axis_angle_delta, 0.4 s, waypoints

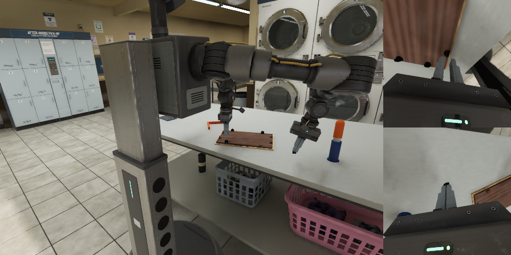R 426 -437 70, -3 27 -96, -24 93 27, 0. L 418 -70 75, 0 0 -100, -94 -35 0, 14. Base. Camera -520 -654 492, 70 63 -32, 66 -75 -5

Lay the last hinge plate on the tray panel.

right position: 2.6 7.6 0.0; rotation: -0.13 0.00 0.99 40.7; gripper: 0.0
left position: 0.0 0.0 -0.1; rotation: -0.64 0.75 -0.16 0.2
base: 0.0 0.0 0.1
